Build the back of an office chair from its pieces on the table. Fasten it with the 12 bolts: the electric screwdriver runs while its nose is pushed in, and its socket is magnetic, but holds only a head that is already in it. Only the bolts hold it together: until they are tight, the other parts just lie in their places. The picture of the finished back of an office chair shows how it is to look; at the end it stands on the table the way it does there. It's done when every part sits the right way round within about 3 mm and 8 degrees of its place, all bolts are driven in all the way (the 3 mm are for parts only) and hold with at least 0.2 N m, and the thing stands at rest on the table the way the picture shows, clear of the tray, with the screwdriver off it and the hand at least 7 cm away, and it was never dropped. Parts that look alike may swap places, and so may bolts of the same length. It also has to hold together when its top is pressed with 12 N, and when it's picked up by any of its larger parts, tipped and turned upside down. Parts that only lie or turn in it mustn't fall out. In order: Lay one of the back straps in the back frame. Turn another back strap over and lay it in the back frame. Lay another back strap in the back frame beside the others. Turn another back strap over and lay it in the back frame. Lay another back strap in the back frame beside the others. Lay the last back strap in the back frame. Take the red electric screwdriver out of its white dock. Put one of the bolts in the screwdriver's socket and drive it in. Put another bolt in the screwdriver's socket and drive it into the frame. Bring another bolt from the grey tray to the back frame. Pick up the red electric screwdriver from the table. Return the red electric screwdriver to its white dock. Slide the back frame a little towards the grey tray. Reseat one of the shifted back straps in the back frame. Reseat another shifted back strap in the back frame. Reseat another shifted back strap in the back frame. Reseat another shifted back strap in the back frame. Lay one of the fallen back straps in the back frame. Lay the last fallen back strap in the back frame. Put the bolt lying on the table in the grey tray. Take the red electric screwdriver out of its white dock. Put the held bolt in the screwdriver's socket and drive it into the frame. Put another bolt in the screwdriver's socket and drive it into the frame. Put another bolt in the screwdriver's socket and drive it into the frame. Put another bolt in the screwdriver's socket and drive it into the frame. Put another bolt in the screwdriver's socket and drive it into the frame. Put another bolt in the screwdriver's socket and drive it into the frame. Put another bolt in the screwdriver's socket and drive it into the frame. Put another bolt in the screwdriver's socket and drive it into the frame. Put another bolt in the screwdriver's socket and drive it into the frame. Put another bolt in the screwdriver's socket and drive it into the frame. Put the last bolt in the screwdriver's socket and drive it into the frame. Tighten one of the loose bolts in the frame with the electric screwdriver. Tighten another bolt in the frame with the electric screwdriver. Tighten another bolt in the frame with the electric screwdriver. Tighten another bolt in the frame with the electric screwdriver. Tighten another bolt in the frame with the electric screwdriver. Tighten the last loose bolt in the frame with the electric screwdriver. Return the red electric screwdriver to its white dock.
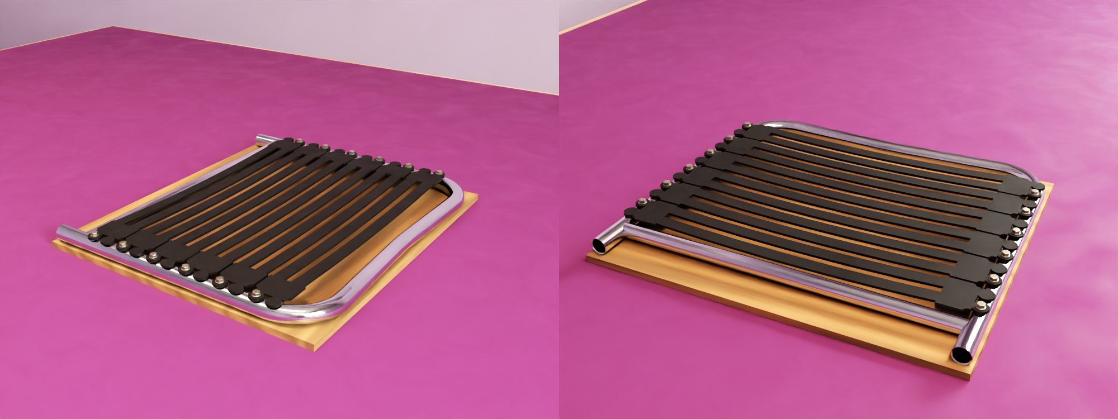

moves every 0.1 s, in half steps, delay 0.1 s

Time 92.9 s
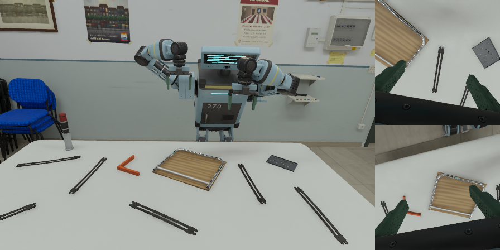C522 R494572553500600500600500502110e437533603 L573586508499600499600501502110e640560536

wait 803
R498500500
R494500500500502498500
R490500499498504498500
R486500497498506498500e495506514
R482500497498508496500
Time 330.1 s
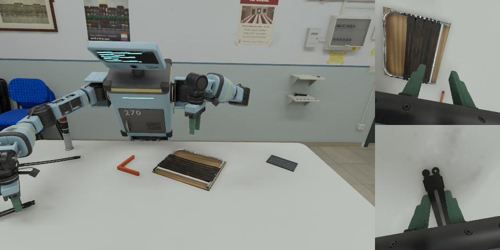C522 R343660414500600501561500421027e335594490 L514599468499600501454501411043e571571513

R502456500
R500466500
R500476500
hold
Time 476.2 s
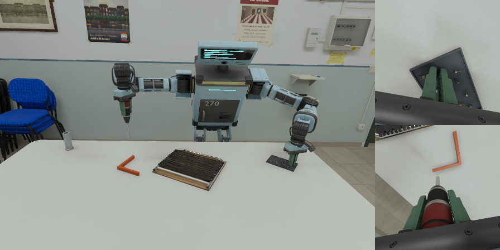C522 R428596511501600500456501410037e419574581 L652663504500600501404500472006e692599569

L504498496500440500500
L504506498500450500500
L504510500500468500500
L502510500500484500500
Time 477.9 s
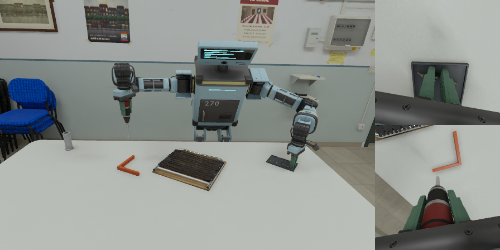C522 R428596511501600500456501410037e419574581 L652664503500600501424501435011e691600569

L487478513
L482474522
L482478524500500500495
L484484521
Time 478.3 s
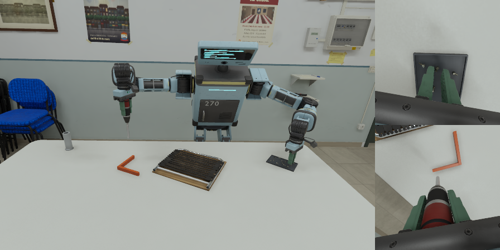C522 R428596511501600500456501410037e419574581 L650660506500600501424501435014e692599569

L489492515
hold
hold
L502500500
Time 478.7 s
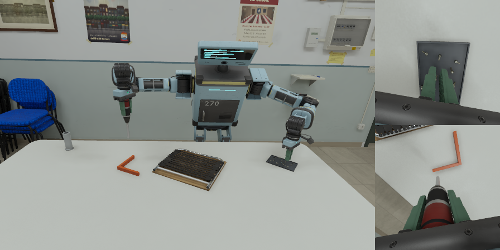C522 R428596511501600500456501410037e419574581 L647658509500600501424501435008e693598570

hold
hold
hold
L500500500
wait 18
L502502498
L504506496
L506514496498498500500
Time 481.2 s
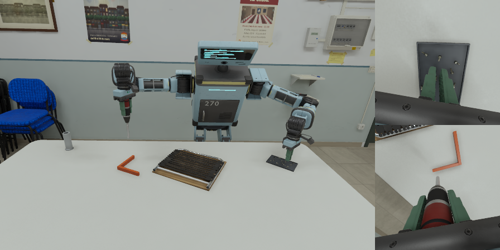C522 R428596511501600500456501410037e419574581 L647658509500600501424501435008e693599570

L506520496
L506520496500500502500
L504518496
L502514498
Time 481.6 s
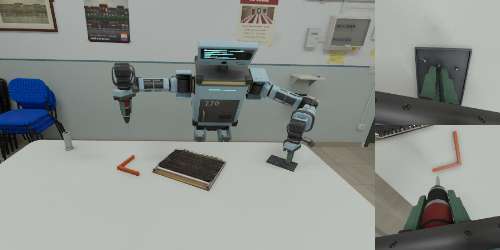C522 R428596511501600500456501410037e419574581 L649662508499600501424500435008e693600571

L500508498
hold
hold
L502500500
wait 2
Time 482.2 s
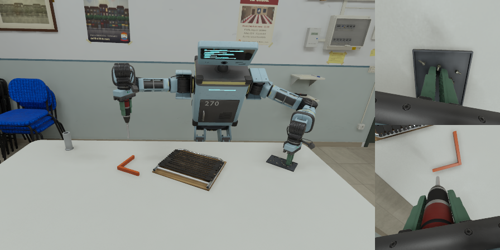C522 R428596511501600500456501410037e419574581 L649664507499600501424500435008e692601570

hold
hold
L500502500500500500497
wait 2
L500500502500500500497
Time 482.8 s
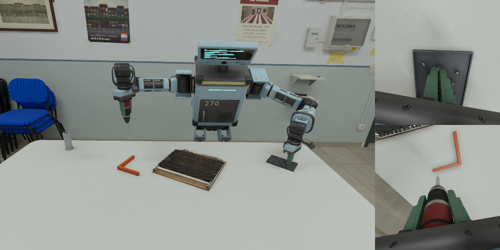C522 R428596511501600500456501410037e419574581 L649664507499600501424500435002e692601570

hold
L500502500
L500502500500500500505
hold
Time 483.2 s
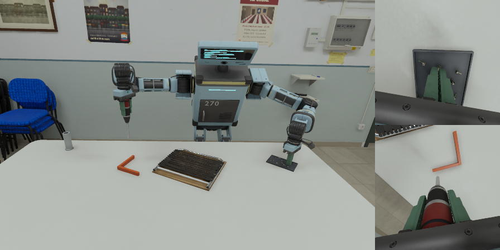C522 R428596511501600500456501410037e419574581 L649664507499600501424500435002e692601570

hold
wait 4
Le496524504
hold
hold
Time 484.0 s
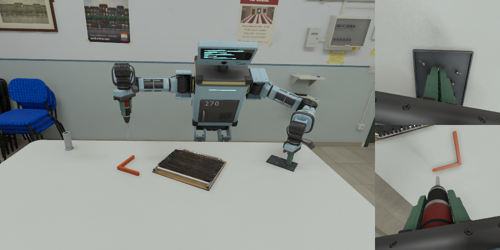C522 R428596511501600500456501410037e419574581 L649664507499600501424500435002e692603571

R506498498 L500498500500500500490
R516500497502496498500 L498494498
R533502491502492496500 L490486497498506502500
R555504484504490494500 L473480494494518506500
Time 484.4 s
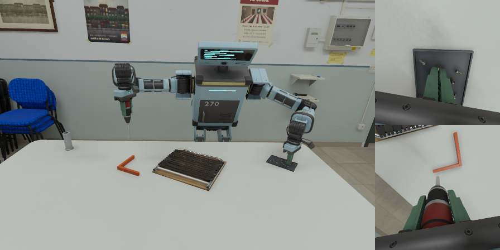C522 R430596511501600501457501410037e419574580 L649664507499600501424500435002e692604571

R574504478504486494500 L451480490491532513500
R588506475505482492500 L424482484485548517500
R596508472505480488500e522490454 L408484481480558520500
R598510472505480488500 L398488482474564520500
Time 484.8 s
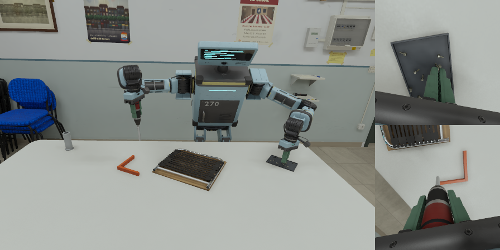C522 R445598507506600504467506406037e422575573 L638659505490599495411489455002e690604569

R600508472503480488500e526490454 L394490482470568520500
R602510474503480488500e528488454 L388494483465568519500
R600504476503482488500 L388488481461566515500
R602506476503482486500 L388486481457564513500e470518478
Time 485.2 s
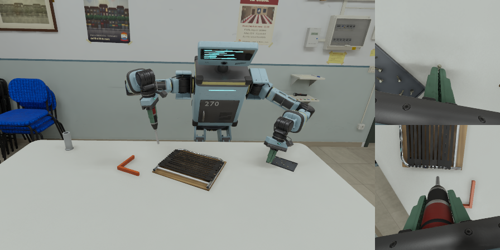C522 R468601501515598509483512402037e429573562 L615658500470594483405471508002e686608565

R602512476503480486500 L390486481455562512500
R603510478501480486500 L392486479451560510500
R603508478501480486500 L398490480450556508500
R600506476501480486500 L411492485454546506500
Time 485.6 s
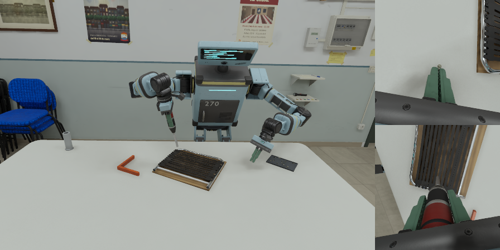C522 R491603496523596514499515401037e438574551 L590654495452583471424477561002e678613559

R600510474501482486500 L429494490460536505500
R600512472499482486500 L451496492472524502500
R600510472499482486500e565506457 L471498494484514501500
R598510472499482484500 L490500497492506501500
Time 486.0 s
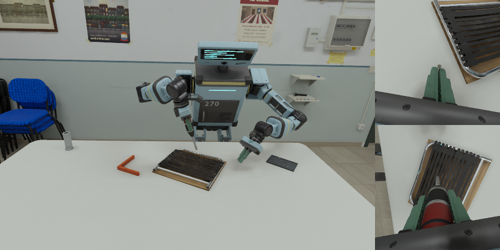C522 R513606490531593519515515402037e451576539 L574653492440571464445497584002e671617555

R598508472499482484500 L498500500
R600508470499482486500
R598510470499482486500
R589514479497484486500
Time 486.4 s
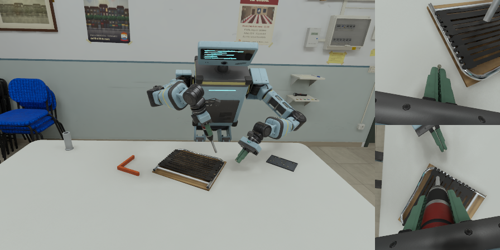C522 R535608484538589524531512406037e468578531 L573653492439570463447500585002e670618555

R575518488497488488500
R556518492497492492500
R538518495
R520516500500500498500
